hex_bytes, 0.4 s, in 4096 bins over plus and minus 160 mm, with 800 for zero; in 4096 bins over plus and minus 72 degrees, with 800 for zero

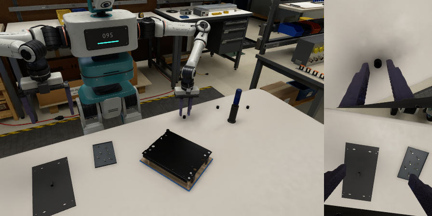R -413 521 697, -1 100 0, 89 0 45, 128. L 148 747 1042, 0 100 0, -99 0 -11, 36. Base. Camera 782, 1 57 82, 100 -2 0

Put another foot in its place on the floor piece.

8008008008008008000007F68038C9800800800B81800800800
